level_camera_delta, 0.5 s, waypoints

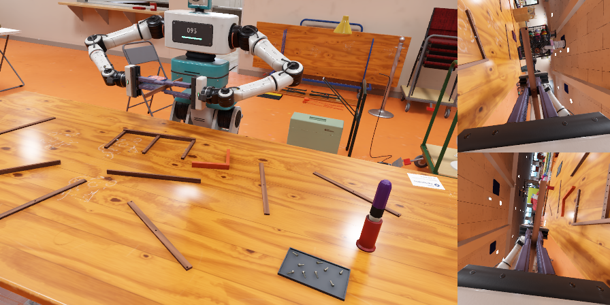R -250 379 1355, 94 0 -34, 0 100 0, 15. L -227 380 1347, -94 0 34, 0 -100 0, 27. Base. Camera 570, 3 44 90, 100 -7 0

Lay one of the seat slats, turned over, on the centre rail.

R492502502503500501485 L513500496500500500503
